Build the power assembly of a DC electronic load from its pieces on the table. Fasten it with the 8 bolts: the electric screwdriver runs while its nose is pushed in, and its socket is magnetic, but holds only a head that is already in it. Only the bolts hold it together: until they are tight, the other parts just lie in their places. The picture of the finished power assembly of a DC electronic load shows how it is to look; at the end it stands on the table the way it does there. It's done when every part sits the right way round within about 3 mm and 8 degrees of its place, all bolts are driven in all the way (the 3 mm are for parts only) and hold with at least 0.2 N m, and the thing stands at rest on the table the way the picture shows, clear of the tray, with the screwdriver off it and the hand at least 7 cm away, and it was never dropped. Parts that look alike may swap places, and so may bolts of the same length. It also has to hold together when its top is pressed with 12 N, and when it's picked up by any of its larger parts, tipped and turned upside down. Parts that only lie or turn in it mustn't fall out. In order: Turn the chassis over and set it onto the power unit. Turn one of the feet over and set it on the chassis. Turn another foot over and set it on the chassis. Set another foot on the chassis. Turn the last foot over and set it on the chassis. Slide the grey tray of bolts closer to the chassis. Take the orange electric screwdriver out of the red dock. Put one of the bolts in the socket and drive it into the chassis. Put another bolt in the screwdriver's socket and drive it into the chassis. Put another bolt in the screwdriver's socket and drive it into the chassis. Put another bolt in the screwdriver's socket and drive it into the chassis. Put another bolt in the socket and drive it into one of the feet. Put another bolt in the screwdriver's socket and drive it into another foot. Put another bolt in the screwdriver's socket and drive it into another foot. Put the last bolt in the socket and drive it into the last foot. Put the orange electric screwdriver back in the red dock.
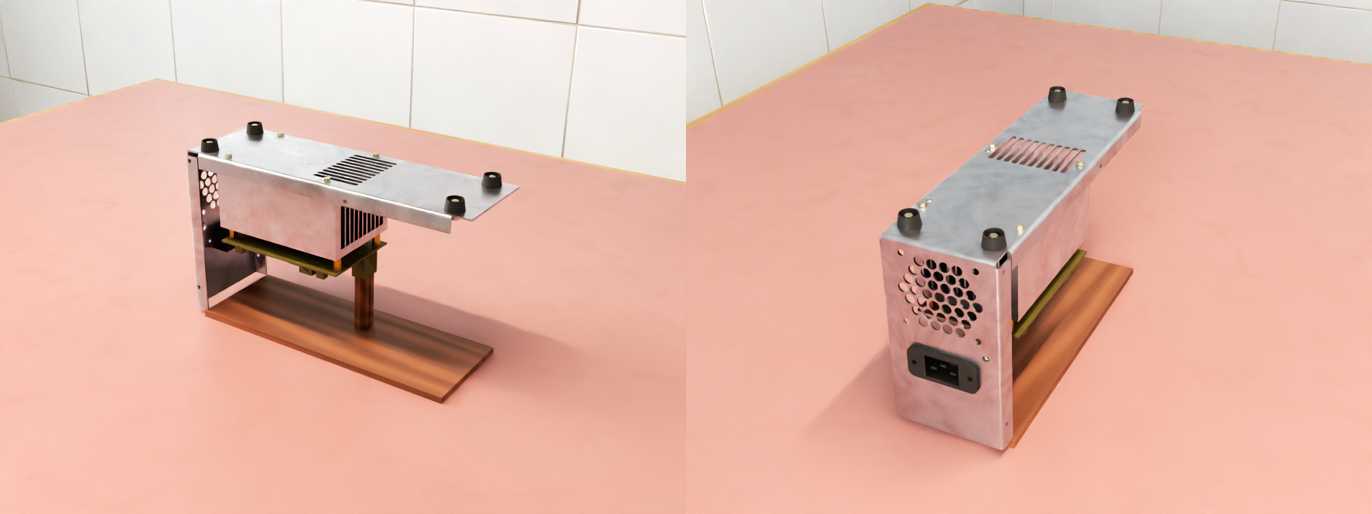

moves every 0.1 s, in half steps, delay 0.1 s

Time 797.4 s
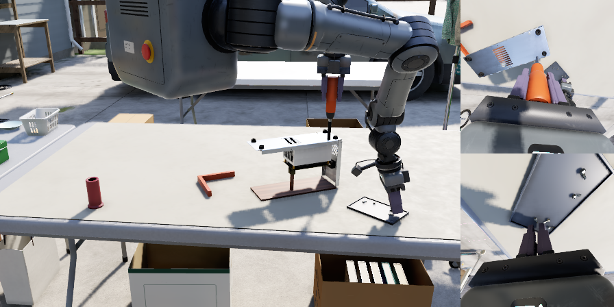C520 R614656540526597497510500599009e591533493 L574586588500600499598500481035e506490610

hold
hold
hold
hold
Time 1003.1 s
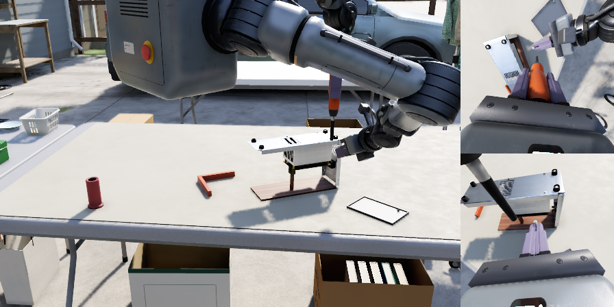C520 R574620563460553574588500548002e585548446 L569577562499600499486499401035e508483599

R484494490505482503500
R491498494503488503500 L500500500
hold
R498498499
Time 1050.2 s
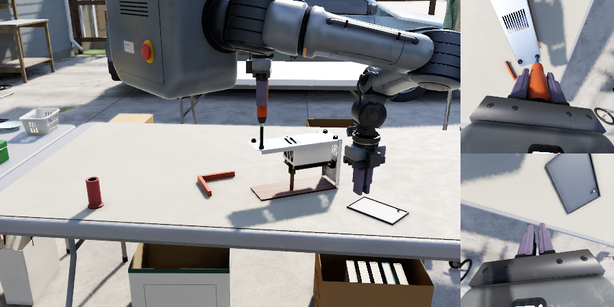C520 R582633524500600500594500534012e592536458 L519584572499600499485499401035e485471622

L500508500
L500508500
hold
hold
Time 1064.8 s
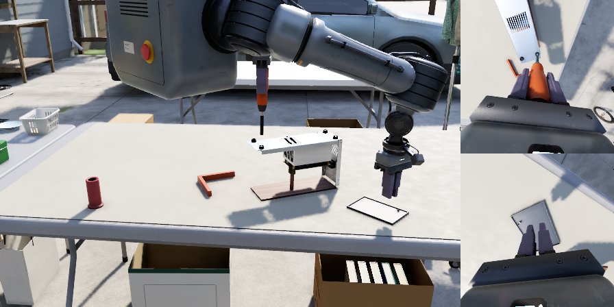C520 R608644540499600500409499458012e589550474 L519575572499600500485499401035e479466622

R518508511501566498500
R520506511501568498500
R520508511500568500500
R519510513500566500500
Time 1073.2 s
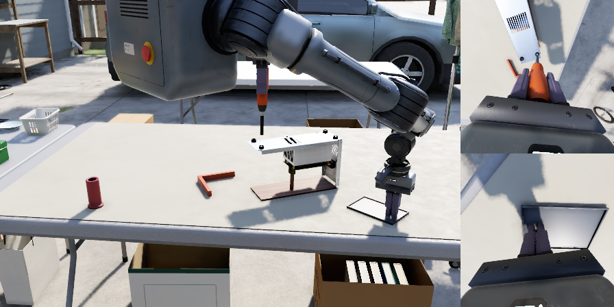C520 R611660541500600500418500558008e583562480 L520575572499600500485499401035e479466622

hold
hold
R500496500
R500492500
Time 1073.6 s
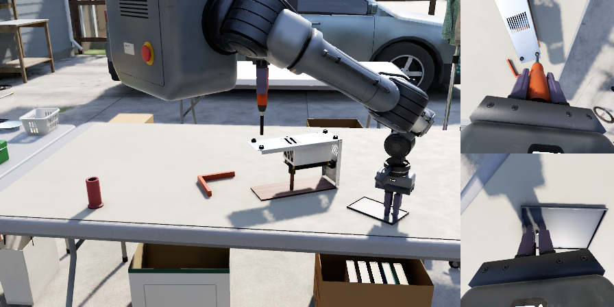C520 R611660541500600500418500558012e583562480 L519575572499600500485499401035e479466622

R502490501
R503490503502496501500
R504490507504488499500e505488495
R507494514507480496500
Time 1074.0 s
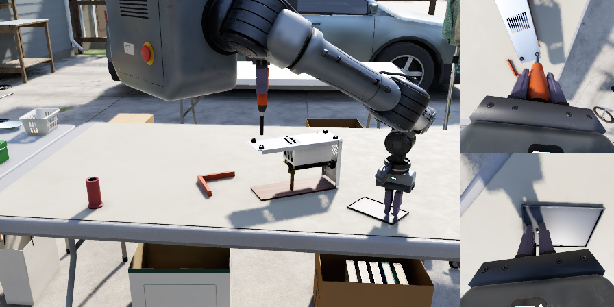C520 R611658541500600501418500557012e583561479 L519575572499600500485499401035e479466622

R508498518510474494500
R505500520512472495500
R506498516510478494500
R506498510507486496500
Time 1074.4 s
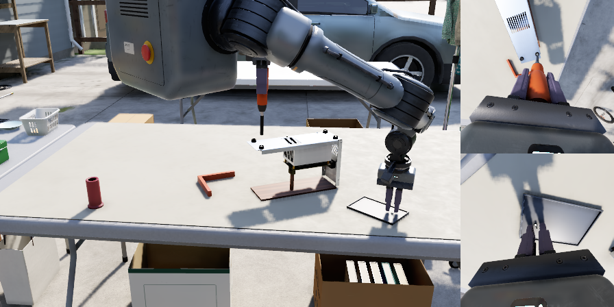C520 R613657545503600508409499541012e584560477 L519575572499600500485499401035e479466622

R503498505504492499500
hold
hold
hold
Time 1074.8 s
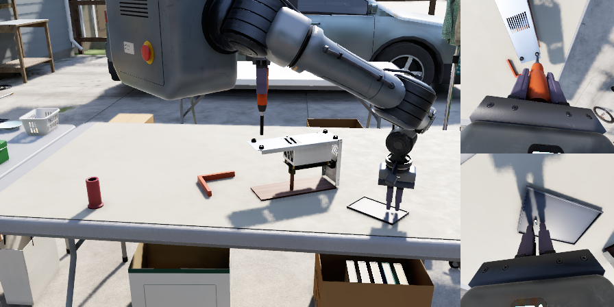C520 R613657546504599512406499534012e585559475 L519575572499600500485499401035e479466622

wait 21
R499502502500502500500
R501506502500506500500
R501510502500506500500
R502512501500504500500
R500512500
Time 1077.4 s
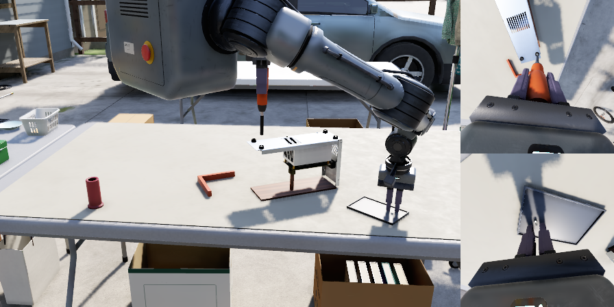C520 R614658546504599512407499537012e584560476 L520575572499600500485499401035e479466622

R500508500500502500500
R500504500
R500504500
R500504500500500500488
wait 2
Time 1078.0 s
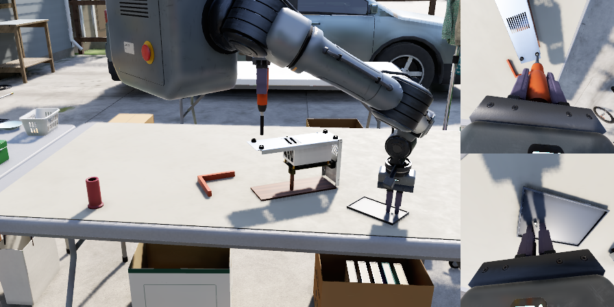C520 R614659546504599511408499538012e584561477 L520575572499600500485499401035e479466622

hold
hold
hold
hold
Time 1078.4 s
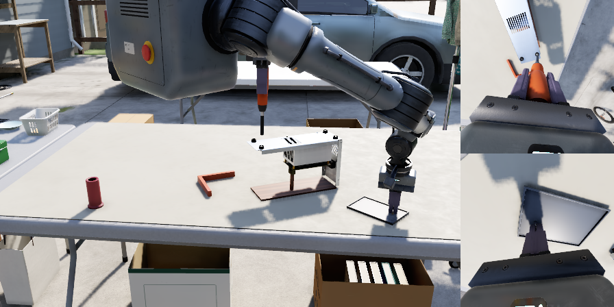C520 R614659546504599511408500538001e584561477 L520575572499600500485499401035e479466622

hold
hold
hold
hold
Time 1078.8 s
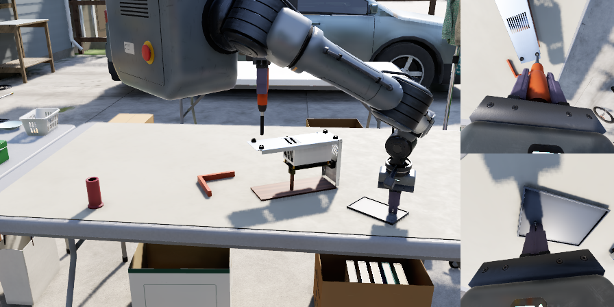C520 R614659546504599511408500538001e584561477 L520575572499600500485499401035e479466622

hold
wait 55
R498500499 L500498500
R498494499 L502496501
R499482502500498500500 L506494502
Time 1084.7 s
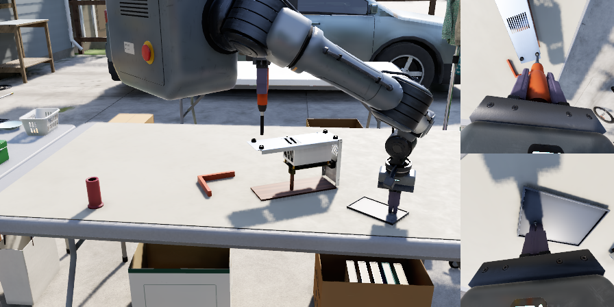C520 R614659546504599511408499538002e584561477 L520575572499600500485499401035e479466622

R503472505498494499500 L512492501
R504468507496488501500 L516492500
R500468515493478502500 L519490499
R501472519491470504500 L521490499
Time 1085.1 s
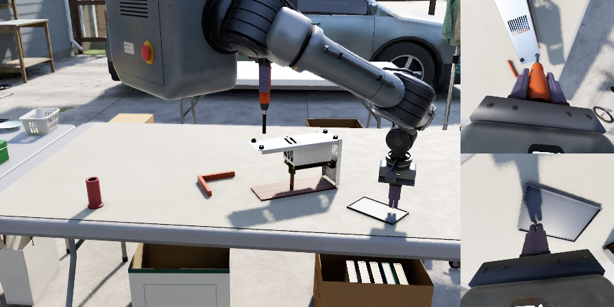C520 R614654547503599510406500534002e585558477 L522574572499600499485499401035e479466621

R505478522487462503500 L520490501
R506482524485458502500 L520490501
R506484526485458500500 L520490501
R506484526486458498500 L519492499
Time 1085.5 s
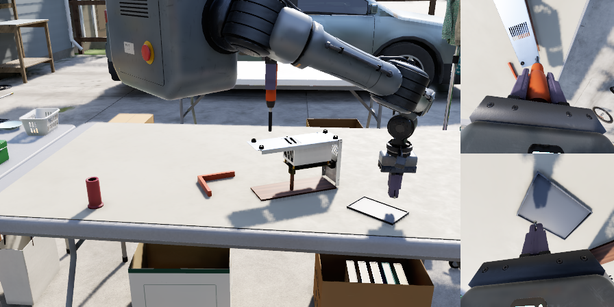C520 R615649552499600502400499506002e585554490 L526572572499600500485499401035e481465619

R506482526484458498500 L521490499
R508482527485456496500 L521490499
R508482527487456495500 L520490501
R507484522487458495500 L520490501
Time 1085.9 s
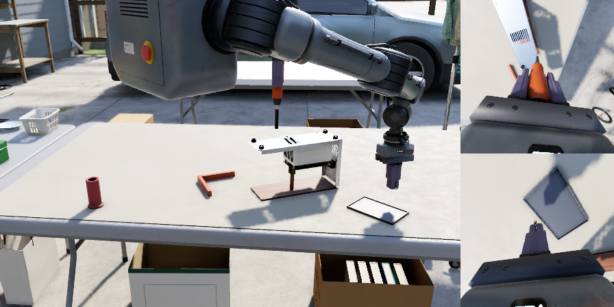C520 R616645558502600491404500473002e582549505 L531570572499600500485499401035e482465618

R505484522487458495500 L520490501e505492487
R501484521487458493500 L520490501
R499484518488458491500 L521490499
R496486515488456489500 L519490499
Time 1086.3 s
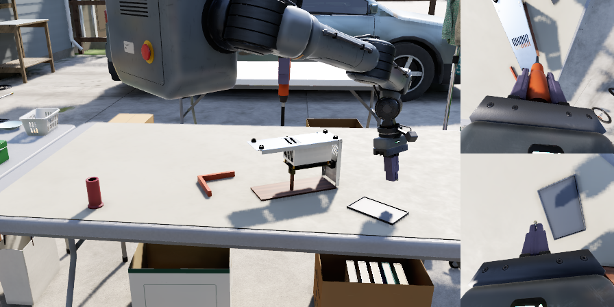C520 R617641563511598483417500444002e578545515 L535568572499600500485499401035e484464615

R496486515490456489500 L519490499
R498486516490458489500 L521490499
R497484518491458487500 L521490499
R495484519493458488500e512478495 L520488501
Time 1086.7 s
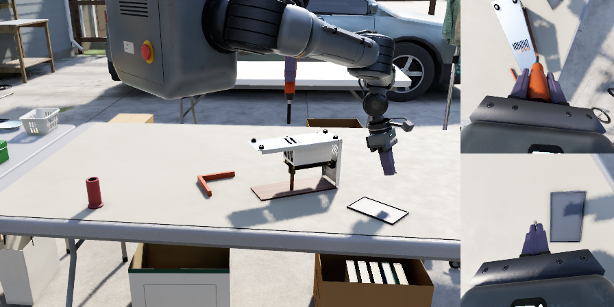C520 R616638567527594481444500417002e578542516 L540566572499600499485499401035e486464613

R497482518495458488500 L520490501
R497482518495458486500 L520490501
R497482518495458486500 L520490501
R495484519497456487500 L521490499
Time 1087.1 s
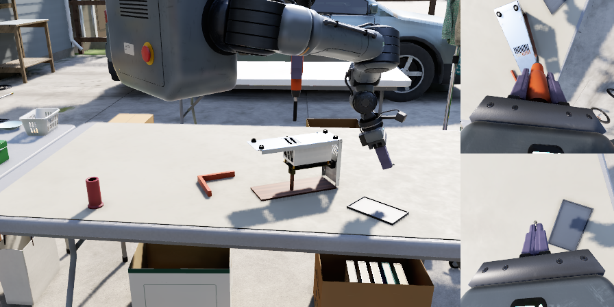C520 R615634571540591488470500405002e581538514 L544565572499600499485499401035e487464611

R493484519500456485500 L521490497
R494482517500458485500 L521490497
R490484514502458486500 L523488500
R486484513502458486500 L522488502
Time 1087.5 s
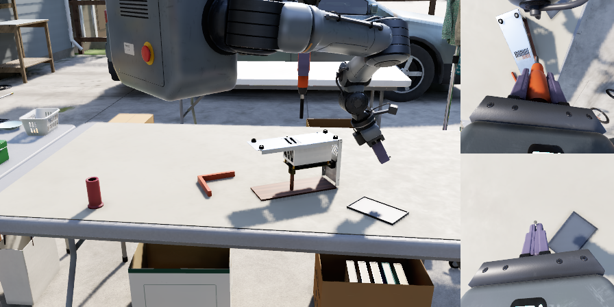C520 R613631575552586502503500400002e584534510 L549563572499600499485499401035e489464609

R483482510504456486500 L521490499
R481480510505456487500 L520490501
R480482507505458487500e518466461 L520490501
R475482508507458487500 L519492499
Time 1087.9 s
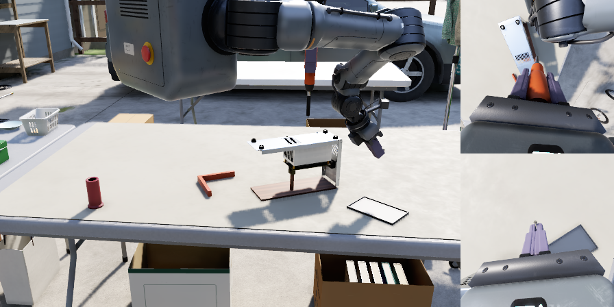C520 R610627577557579522536500407002e589529502 L554561572499600499485499401035e490464606

R473484508509456488500e517476449 L519492499
R472484505509456490500e517494434 L519492499
R471482507509456490500e516502430 L521488499
R473480509511456490500e512506431 L518490501
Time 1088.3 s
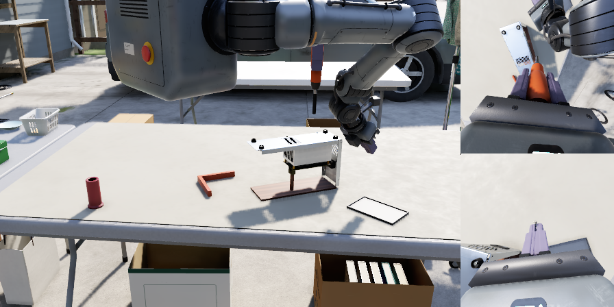C520 R603623579553572544564500423002e592524491 L558559572499600499485499401035e492464604

R469482508513456491500e508514430 L514496502e505498489
R469482507514456493500e504520429 L508496500
R472482505514456493500e500524430 L506500500
R470482503516456494500e497530431 L502506501
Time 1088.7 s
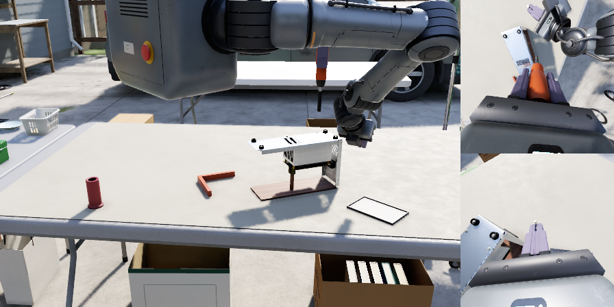C520 R597618580539565566586500449002e594526476 L561558572499600499485499401035e494464601

R467480502516456496500e494530434 L500504500
R461480498516456496500e492524442 L498504499
R458480495515456498500 L502502501
R454482492515456500500e492512461 L502506501
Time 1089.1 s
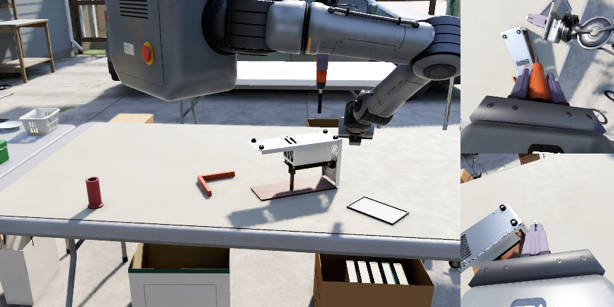C520 R589614580517555582598500480002e593532462 L561559572499600499485499401035e494465601

R454482488515456500500 L502506501
R452482486516456502500 L500506500
R452482486515456504500 L499504502
R454480486514456504500 L499504502
